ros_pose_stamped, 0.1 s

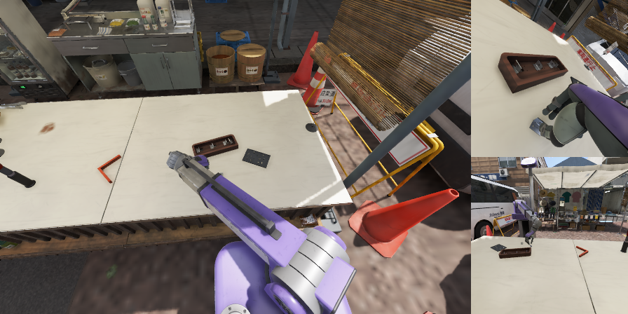R 584 305 801, -1 0 -100, 63 -78 -1, 14, tips 15 33 122, 24 62 123, 6 62 122, -9 31 78, -19 32 71. Base. Head -5 54. Camera 29 166 1653, 59 -5 -81, -9 -100 0
pose: {position: {x: 0.5842, y: 0.3048, z: 0.8013}, orientation: {x: -0.943, y: -0.333, z: 0.002, w: 0.002}}
gripper: {position: 0.0140}
thumb: {thumb_x: 0.0153, thumb_y: 0.0332, thumb_z: 0.1223}
index: {index_x: 0.0236, index_y: 0.0620, index_z: 0.1228}
middle: {middle_x: 0.0064, middle_y: 0.0624, middle_z: 0.1224}
ring: {ring_x: -0.0091, ring_y: 0.0313, ring_z: 0.0781}
little: {little_x: -0.0186, little_y: 0.0320, little_z: 0.0705}
base: {forward: 0.0000, left: 0.0000, turn_left: 0.000}
head: {pan: -0.088, tilt: 0.942}

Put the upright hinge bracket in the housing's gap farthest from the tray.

pose: {position: {x: 0.5845, y: 0.3046, z: 0.7863}, orientation: {x: -0.943, y: -0.333, z: 0.001, w: 0.002}}
gripper: {position: 0.0135}
thumb: {thumb_x: 0.0154, thumb_y: 0.0333, thumb_z: 0.1223}
index: {index_x: 0.0236, index_y: 0.0612, index_z: 0.1228}
middle: {middle_x: 0.0056, middle_y: 0.0619, middle_z: 0.1231}
ring: {ring_x: -0.0093, ring_y: 0.0313, ring_z: 0.0778}
little: {little_x: -0.0174, little_y: 0.0323, little_z: 0.0703}
